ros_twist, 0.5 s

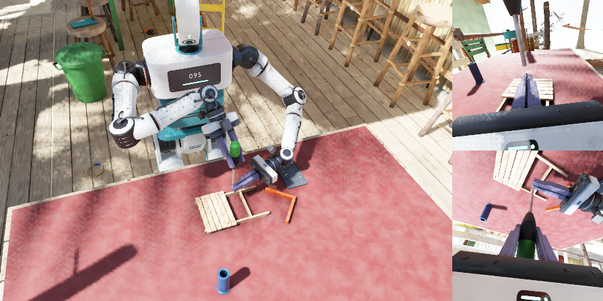R 464 59 276, 60 22 -77, -34 94 0, 35. L 447 65 102, 26 -96 -13, -97 -26 0, 2. Base. Camera 1231 -249 1186, -66 23 -72, 32 95 1

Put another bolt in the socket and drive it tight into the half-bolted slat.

right_twist: {linear: {x: -0.004, y: -0.001, z: -0.025}, angular: {x: 0.00, y: 0.00, z: 0.00}}
right_gripper: {position: 0.000}
left_twist: {linear: {x: 0.000, y: 0.000, z: 0.000}, angular: {x: 0.00, y: 0.00, z: 0.00}}
left_gripper: {position: 0.000}
cmd_vel: {linear: {x: 0.000, y: 0.000}, angular: {z: 0.000}}
